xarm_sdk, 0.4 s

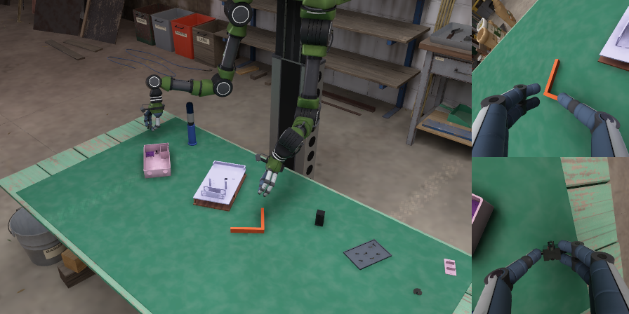R 479 -473 83, 16 -31 -94, -16 -94 29, 25, tips 0 -22 145, 12 20 146, -12 20 146. L 580 351 139, 69 5 -73, -48 -72 -50, 25, tips 0 19 141, 12 -23 144, -12 -23 144. Base. Camera 1680 1245 1231, -61 -57 -55, -68 74 -1
right.set_servo_cartesian([479.0, -472.6, 82.8, 162.8, -11.4, -5.9])
right.set_gripper_position(169)
right.move_thumb(0.0, -21.8, 145.5)
right.move_index(11.5, 20.2, 146.0)
right.move_middle(-11.5, 20.4, 146.0)
left.set_servo_cartesian([579.7, 351.1, 138.8, -145.4, -28.1, -51.9])
left.set_gripper_position(171)
left.move_thumb(0.0, 19.4, 141.4)
left.move_index(11.5, -23.1, 144.2)
left.move_middle(-11.5, -23.1, 144.2)
base.move(0.0, 0.0, 0.0)

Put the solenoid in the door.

right.set_servo_cartesian([536.4, -445.1, 96.5, 155.4, -11.6, 15.8])
right.set_gripper_position(69)
right.move_thumb(0.0, -5.2, 139.6)
right.move_index(11.5, 6.8, 141.3)
right.move_middle(-11.5, 7.1, 141.4)
left.set_servo_cartesian([510.1, 410.6, 131.0, -150.1, -40.5, -31.9])
left.set_gripper_position(338)
left.move_thumb(0.0, 34.1, 145.4)
left.move_index(11.5, -33.3, 147.0)
left.move_middle(-11.5, -33.3, 147.0)
base.move(0.0, -0.1, 0.0)
